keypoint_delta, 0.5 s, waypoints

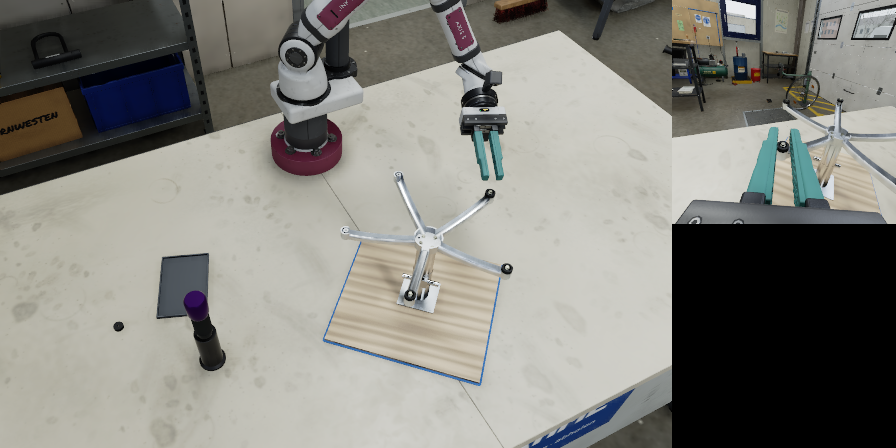R 281 778 804, 3 21 -98, -100 0 -3, 14. Camera 1014, 0 75 66, 100 0 0

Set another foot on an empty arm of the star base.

R502499567530527515531522504
